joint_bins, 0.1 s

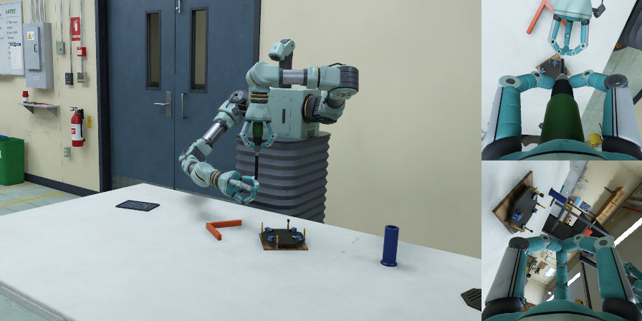R joints 48 12 -64 78 -70 43 93, 501 183 139, -1 99 -11, 1 11 99, 0, tips 0 -8 132, 7 4 132, -7 4 133. L joints 114 36 -103 96 -106 108 -119, 511 187 297, 1 -1 -100, -79 -61 -1, 24, tips 0 20 131, 15 -11 132, -19 -8 132. Torso joints 340. Base. Camera 1810 1041 538, -80 -57 -18, -58 81 3

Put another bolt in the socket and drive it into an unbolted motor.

128 128 128 128 128 128 128 1 128 128 128 128 128 128 128 128 128 125 129 130 132 126 127 148 16 128 128 128 128 128 128 128 128 128 128 128 128 128
